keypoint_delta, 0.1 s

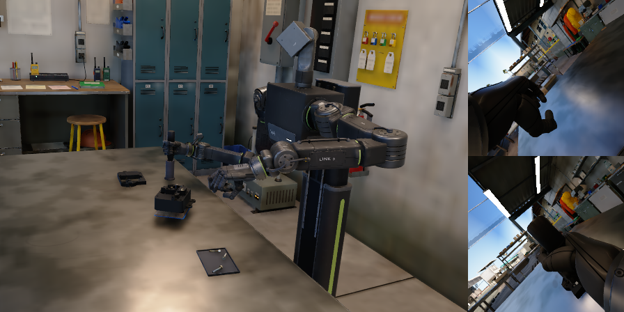R -267 537 1905, -40 -6 -91, -90 -16 41, 0, tips 31 54 86, 16 29 61, 5 27 61, -7 24 58, -17 23 58. L -13 442 1126, -42 91 -3, 90 42 6, 9, tips 15 -24 90, 15 -55 92, 5 -37 62, -8 -34 55, -18 -33 50. Base. Camera 699, 2 28 96, 100 -6 0

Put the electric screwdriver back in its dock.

R500506500500501500500501500t498509494i502509481m500511485r498513484l499512480 L500500500496498500504502500t500499501i500500500m500500500r500500500l500500499 B500500500
